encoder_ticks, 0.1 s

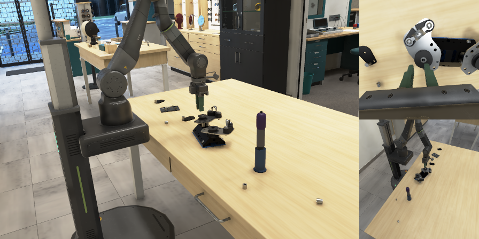R joints 3 38 107 0 35 4, 450 -84 125, 0 0 -100, -11 -99 0, 23. Torso joints 480. Base. Camera -254 -1373 619, 39 85 -35, 90 -44 -7
2079,2478,3263,2046,2449,2092,23,480,0,0,2048

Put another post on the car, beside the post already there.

2017,2470,3245,2071,2565,2144,30,480,0,0,2048
